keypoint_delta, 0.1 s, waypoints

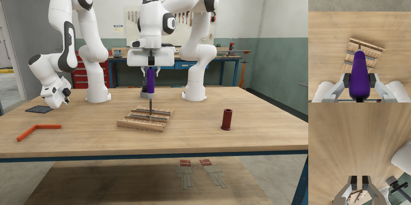R -511 342 986, 23 91 36, 2 -37 93, 9. L -15 144 787, -1 100 0, -100 -1 -4, 33. Camera 1186, 0 33 94, 100 0 0

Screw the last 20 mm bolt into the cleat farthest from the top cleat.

R470501518496505482483509492 L502499500529500501463500498
